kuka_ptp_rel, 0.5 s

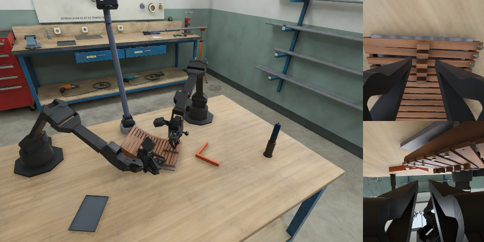R joints 42 42 80 84 52 -113, 402 48 74, -16 91 -39, -99 -17 0, 14. L joints 48 19 93 5 67 -85, 341 135 80, -4 -7 -100, 75 -66 1, 30. Camera 1048 -253 751, -72 43 -54, 49 87 4

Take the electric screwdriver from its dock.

R: PTP_REL {A1 0.31, A2 -1.21, A3 0.38, A4 -1.56, A5 -1.44, A6 3.54}
L: PTP_REL {A1 -0.15, A2 -0.87, A3 -0.41, A4 0.00, A5 1.67, A6 1.14}
